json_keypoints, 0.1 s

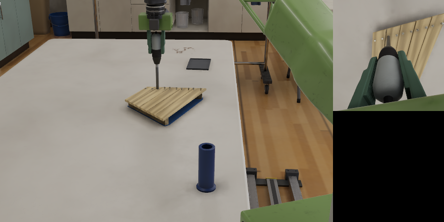R 1083 136 927, 0 0 -100, -40 -92 0, 32. Base. Camera -443 530 1381, 89 -25 -39, -28 -96 -2
{"arm": {"points": [1083.1, 136.0, 1046.8, 1093.7, 160.0, 926.7, 1072.8, 111.8, 926.8]}, "base": [0.0, 0.0, 0.000]}

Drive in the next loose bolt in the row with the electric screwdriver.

{"arm": {"points": [1082.3, 134.2, 1059.7, 1090.9, 153.8, 939.7, 1073.8, 114.4, 939.8]}}
